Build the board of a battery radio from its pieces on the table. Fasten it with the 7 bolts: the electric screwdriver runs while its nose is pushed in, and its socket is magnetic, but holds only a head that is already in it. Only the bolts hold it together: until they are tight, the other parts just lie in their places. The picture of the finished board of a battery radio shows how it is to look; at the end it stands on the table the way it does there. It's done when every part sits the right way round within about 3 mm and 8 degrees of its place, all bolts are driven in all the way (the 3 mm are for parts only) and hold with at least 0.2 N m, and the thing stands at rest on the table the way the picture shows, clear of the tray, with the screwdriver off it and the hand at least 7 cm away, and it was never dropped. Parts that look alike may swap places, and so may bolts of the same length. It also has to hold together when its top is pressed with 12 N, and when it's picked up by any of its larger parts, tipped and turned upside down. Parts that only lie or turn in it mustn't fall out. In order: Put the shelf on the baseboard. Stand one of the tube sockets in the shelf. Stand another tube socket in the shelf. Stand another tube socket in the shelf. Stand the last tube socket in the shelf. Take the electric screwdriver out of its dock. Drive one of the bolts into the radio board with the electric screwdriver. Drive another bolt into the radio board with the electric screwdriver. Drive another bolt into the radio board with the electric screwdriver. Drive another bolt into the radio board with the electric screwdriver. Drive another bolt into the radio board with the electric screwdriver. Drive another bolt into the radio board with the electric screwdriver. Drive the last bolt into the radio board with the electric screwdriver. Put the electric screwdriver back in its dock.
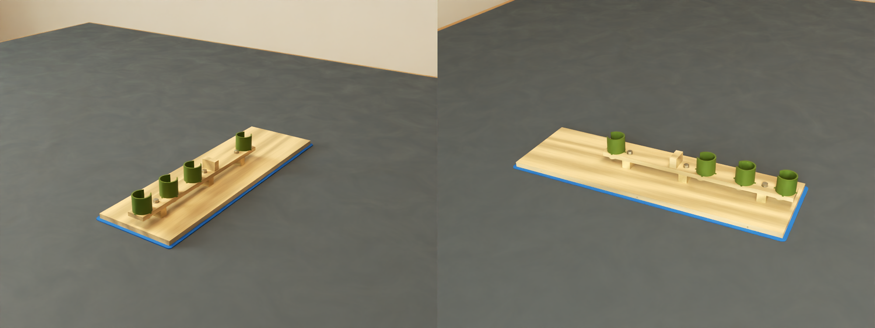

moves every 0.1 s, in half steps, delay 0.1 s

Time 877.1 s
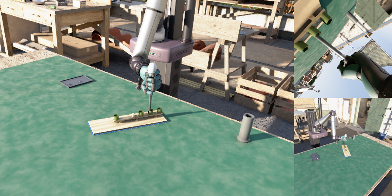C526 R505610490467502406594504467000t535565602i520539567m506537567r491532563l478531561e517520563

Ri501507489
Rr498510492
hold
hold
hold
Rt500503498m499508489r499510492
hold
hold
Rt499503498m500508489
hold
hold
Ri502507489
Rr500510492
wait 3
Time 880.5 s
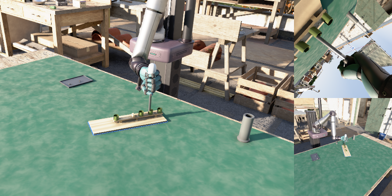C526 R505610489467502406594504467000t534566602i520539567m506537567r491532564l478531561e517521563

hold
Rt499502499
hold
Ri502507489m500508489
Rr499510491
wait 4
Rt499503498r500510492l500508489
hold
Ri501508489
hold
hold
hold
Rm501508489
hold
R501500502
R501504502m500508489r499510491
R501506502
R499508503i500508489
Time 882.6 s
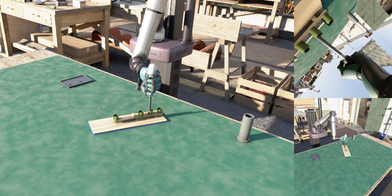C526 R505611489467502406594505467000t535565602i520539567m506537567r491532563l478531561e517521562

R500508504t500503498
R500508504r498510492l501508488
hold
hold
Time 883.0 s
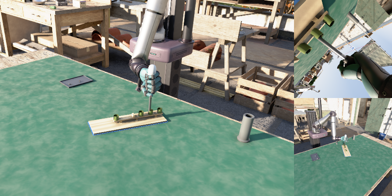C526 R505612489467502406594504467000t535565602i520539567m506537567r491532563l478531561e517522562

R500506504m500508489
Ri501507489
Rr499510492
Rt499503499
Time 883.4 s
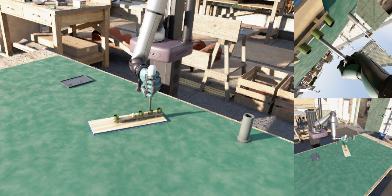C526 R505612489467503406594504467000t535565602i520539567m506537567r490532563l478531560e517522562

R500506504i502507489
hold
Rr500510492l501509489
R500506504
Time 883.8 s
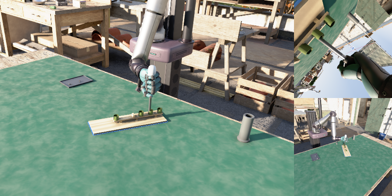C526 R505612489467503406594504467000t535565602i520538567m506537567r490532563l478531560e517522561

hold
R500508504
hold
hold
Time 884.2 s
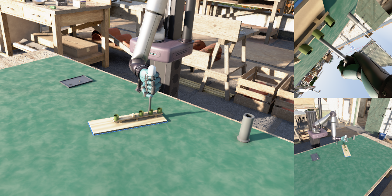C526 R505613489467503406594504467000t535565602i520538567m506537567r491532564l478531561e517522561

Rt498504497i501508489
hold
R503506505
Rm499508489r499510492
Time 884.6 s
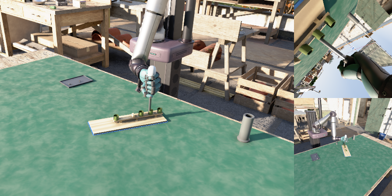C526 R505613489467503406594504467000t535565602i520539567m506537567r491532564l478531561e517522561

hold
R501508506l500508489
hold
hold
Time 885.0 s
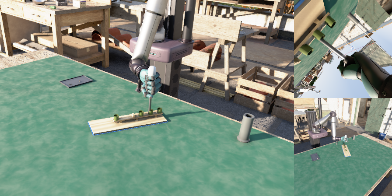C526 R505613489467503406594505467000t535565602i520539567m505537567r491532564l478531561e517523561

Rm500508489
R500506504
hold
R500508504
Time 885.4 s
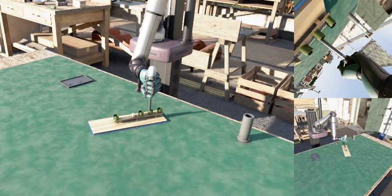C526 R505613489467503406594504467000t535565602i520539567m505537567r491532564l478531561e517523561

Rt499503498
Rm501508489
R501508506
hold
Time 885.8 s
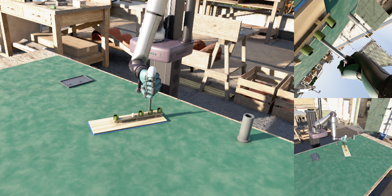C526 R505614489467503406594504467000t535565602i520539567m506537567r491532564l478531561e517523561

hold
R500508504
Ri501508489
hold
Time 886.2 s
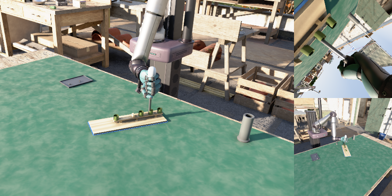C526 R505614489467503406594504467000t535565602i520539567m506537567r491532564l478531561e517523561

hold
R501508506l501509489
Rr498510491
Rm500508489
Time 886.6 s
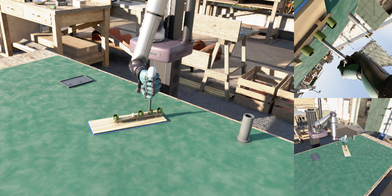C526 R505614489467503406594504467000t535565602i520539567m506537567r491532564l478531561e517523561

hold
hold
Rr499510491l501508488
hold
hold
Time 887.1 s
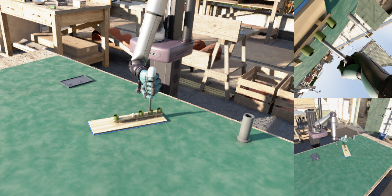C526 R505614489467503406594504468000t535565602i520539567m506537567r490532563l478531561e517523560

hold
Rr500510491
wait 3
R501504506r499510492
R502498508i501507489
R507492510497500506500t500503498l500508488
R522488516491500518500m499508489
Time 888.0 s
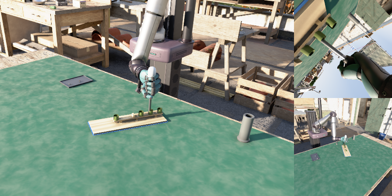C526 R505614489467503406594504467000t535565602i520539567m506537567r491532564l478531561e517523561

R535490520486500530500
R546492524482500539500
R550496526480500544500
R553500529479500547500m500508489
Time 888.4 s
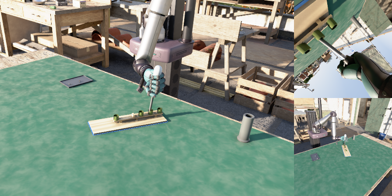C526 R510611491468492406593516467000t535566601i520539567m505537567r491532564l478531560e521523561

R548502527482500543500t499503499
R535504520487502531500
R521502514492502520500l501509489
R512498510
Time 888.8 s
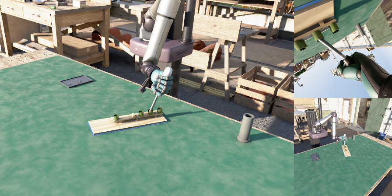C526 R517611494471477407588532465000t535565602i520539567m505537567r491532564l478531560e530525561

R506492508
R506486508
R508478507m501508489
R510472506
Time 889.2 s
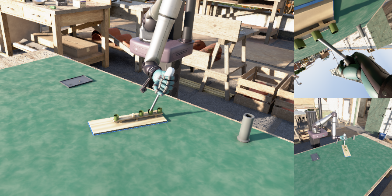C526 R518610495471475408587534464000t535565602i520539567m505537567r491532564l478531561e532526562

R510472506t498503498
R507476505
R511478508
R516484514
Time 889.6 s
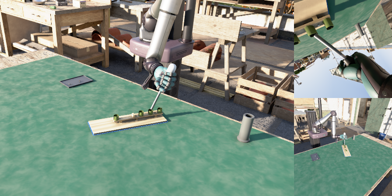C526 R519606496471475408587534464000t535566602i520539567m506537567r491532564l478531561e532522565

R523488522m500508489
R524490528t499502498
R521492527
hold
